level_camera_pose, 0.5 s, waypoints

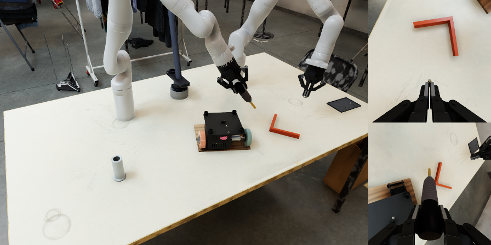R 234 555 1022, 52 85 7, 85 -51 -15, 33. L 581 644 1138, -15 98 -13, -82 -5 57, 2. Camera 787, 1 59 81, 100 -1 0
R559639505552585507585449485033 L645661535485598487418495557002

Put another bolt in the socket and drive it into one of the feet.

R559638505552585507585449485024 L623669532449581472436486576000
